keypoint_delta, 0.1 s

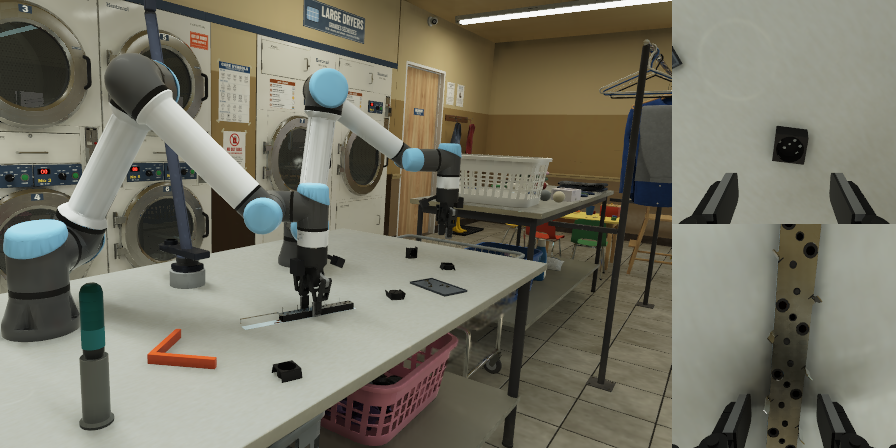R -48 406 1185, 0 100 0, 61 0 -79, 46. L 386 300 1688, 1 100 0, -16 0 99, 62. Camera 1196, 1 17 99, 100 -4 0

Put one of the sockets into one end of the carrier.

R500498500494500508506500492 L500500500
